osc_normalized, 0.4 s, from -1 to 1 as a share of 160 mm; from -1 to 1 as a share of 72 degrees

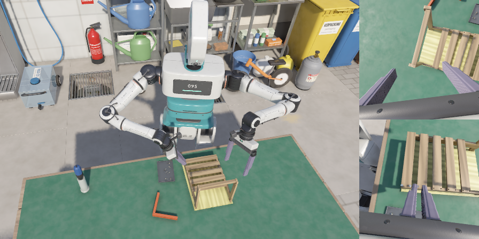R 355 -19 103, -7 52 -85, 98 19 4, 11. L 489 234 280, 29 -12 -95, -77 -62 -16, 116. Base. Camera 1306 -53 1395, -71 0 -71, -5 100 4

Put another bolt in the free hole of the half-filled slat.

[0.045, -0.175, 0.339, -0.232, -0.149, 0.104, 0.83, 0.000, 0.000, 0.000, 0.000, 0.000, 0.000, -0.81, 0.000, 0.000, 0.000]
